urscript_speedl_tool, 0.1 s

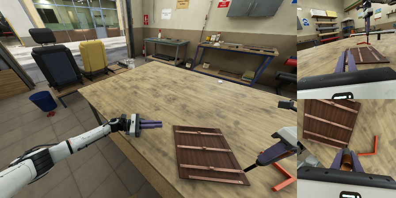R 446 401 151, 0 100 0, 100 0 6, 30. L 65 466 354, 100 3 5, 5 0 -100, 9. Base. Camera 1343, 0 62 78, 100 0 0

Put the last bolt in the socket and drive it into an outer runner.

speedl(in_tool([0.000, 0.000, 0.000, 0.00, 0.00, 0.00]), a=5) # right
rq_move(254) # right
speedl(in_tool([0.000, 0.000, 0.000, 0.00, 0.00, 0.00]), a=5) # left
rq_move(236) # left
set_base([0.000, 0.000, 0.00])
